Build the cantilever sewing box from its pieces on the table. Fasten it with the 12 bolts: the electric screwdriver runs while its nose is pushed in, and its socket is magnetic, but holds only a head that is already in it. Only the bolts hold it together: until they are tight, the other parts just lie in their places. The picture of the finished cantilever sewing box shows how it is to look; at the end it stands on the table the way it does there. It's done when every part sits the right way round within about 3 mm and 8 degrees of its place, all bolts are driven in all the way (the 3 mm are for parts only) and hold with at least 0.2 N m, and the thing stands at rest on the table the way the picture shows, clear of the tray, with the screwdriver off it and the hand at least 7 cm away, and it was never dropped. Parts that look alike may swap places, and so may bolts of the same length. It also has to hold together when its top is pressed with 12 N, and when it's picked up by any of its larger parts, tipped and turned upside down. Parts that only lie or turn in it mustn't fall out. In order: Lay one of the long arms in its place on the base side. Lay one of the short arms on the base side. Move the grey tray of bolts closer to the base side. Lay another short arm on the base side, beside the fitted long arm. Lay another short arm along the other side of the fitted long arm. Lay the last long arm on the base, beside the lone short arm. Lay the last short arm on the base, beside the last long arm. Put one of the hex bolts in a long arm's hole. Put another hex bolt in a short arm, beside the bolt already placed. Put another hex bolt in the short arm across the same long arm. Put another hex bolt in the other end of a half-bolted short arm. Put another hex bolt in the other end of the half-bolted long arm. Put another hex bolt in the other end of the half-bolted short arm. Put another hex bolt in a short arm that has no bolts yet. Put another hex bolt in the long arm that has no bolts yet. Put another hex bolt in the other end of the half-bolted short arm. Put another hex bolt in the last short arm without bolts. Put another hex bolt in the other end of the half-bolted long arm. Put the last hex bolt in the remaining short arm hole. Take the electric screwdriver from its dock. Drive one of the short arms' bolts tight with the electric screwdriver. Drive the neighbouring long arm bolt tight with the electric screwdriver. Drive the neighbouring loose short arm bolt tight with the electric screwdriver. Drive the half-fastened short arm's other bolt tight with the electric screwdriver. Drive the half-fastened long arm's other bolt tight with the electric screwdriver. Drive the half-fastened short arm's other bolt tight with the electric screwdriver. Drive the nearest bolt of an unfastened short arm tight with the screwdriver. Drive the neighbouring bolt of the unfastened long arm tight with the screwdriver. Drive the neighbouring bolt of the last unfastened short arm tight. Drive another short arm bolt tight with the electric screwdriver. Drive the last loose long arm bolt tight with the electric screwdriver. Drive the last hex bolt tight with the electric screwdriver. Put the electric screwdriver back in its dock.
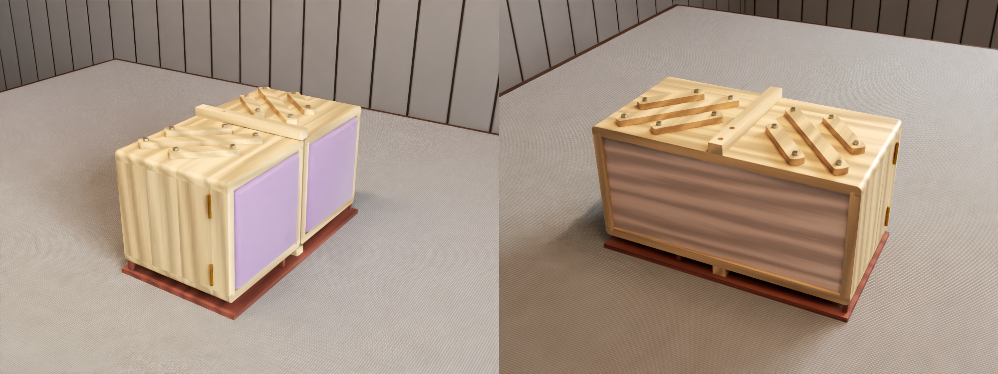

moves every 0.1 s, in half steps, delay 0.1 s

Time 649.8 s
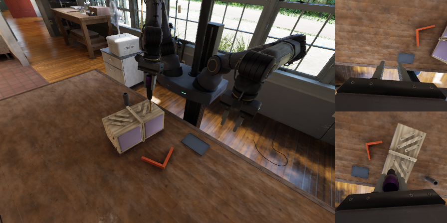C541 R483604406492598484409500542030e483514488 L563601344500600500423500563036e620546398

hold
R500508503
hold
hold
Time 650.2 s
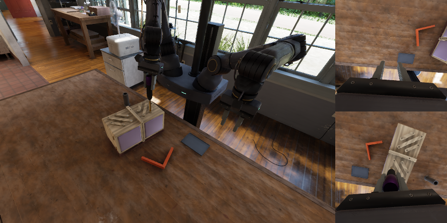C541 R483604406492598484409499542030e483514488 L563601344500600500423500563036e620546398

hold
hold
hold
R500508503
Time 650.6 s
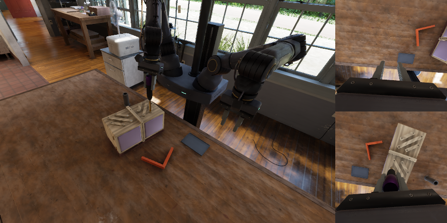C541 R483604406492598484409499542030e483514488 L563601344500600500423500563036e620546398

hold
hold
hold
hold
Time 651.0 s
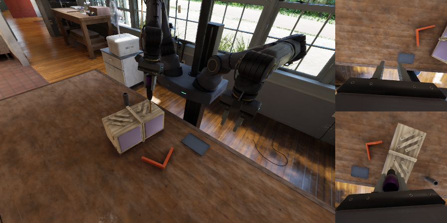C541 R483604406492598484409499542030e483514488 L563601344500600500423500563036e620546398

R498508504
hold
hold
hold
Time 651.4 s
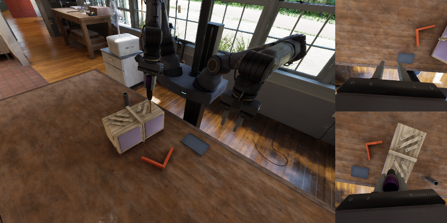C541 R483604406492598483409500542030e483514488 L563601344500600500423500563036e620546398

R500508503
hold
hold
hold
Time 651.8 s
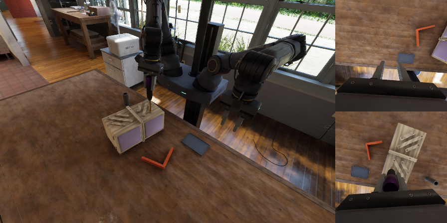C541 R483605406492598483409500542030e483514488 L563601344500600500423500563036e620546398

hold
hold
hold
hold
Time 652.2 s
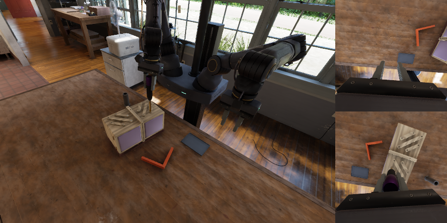C541 R483604406492598483409500542030e483514488 L563601344500600500423500563036e620546398

hold
R500504503
R500494503
R501482504
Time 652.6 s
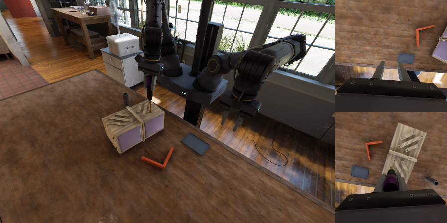C541 R483604406492598483409500542030e483514488 L563601344500600500423500563036e620546398

R501472510
R500462518
R499472538
R499488557
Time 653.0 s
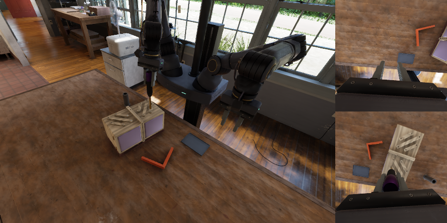C541 R483599408492598483409500542030e483513491 L563601344500600500423500563036e620546398

R497496564
R498500558
R499506541
R500510521
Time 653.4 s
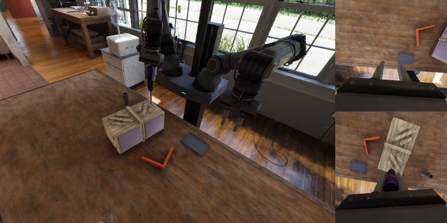C541 R483599421492598483409500542030e482510503 L563601344500600500423500563036e620546398

R499508508
hold
hold
hold
hold
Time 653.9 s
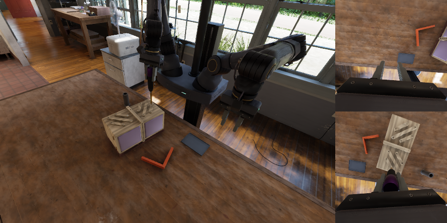C541 R483600421492598483409500542030e482510503 L563601344500600500423500563036e620546398

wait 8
R501500504
R501504507
R501508507
R501508504
R501510504
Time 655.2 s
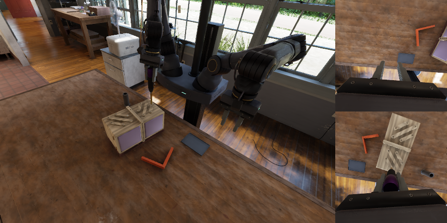C541 R483602422492598483409500542030e482510502 L563601344500600500423500563036e620546398

hold
R500508503
hold
hold
